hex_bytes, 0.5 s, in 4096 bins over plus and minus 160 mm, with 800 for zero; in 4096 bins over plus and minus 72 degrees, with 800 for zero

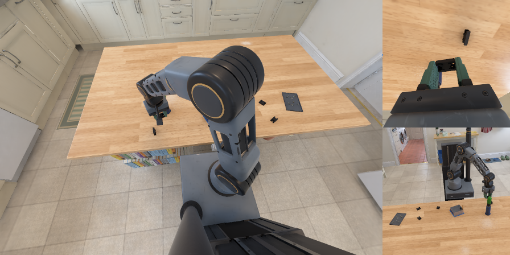R -156 534 356, -2 100 1, -89 -1 -45, 37. Base. Camera 654, 0 88 47, 100 0 0

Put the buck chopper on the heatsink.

9A43047E980B803449FF6800800800
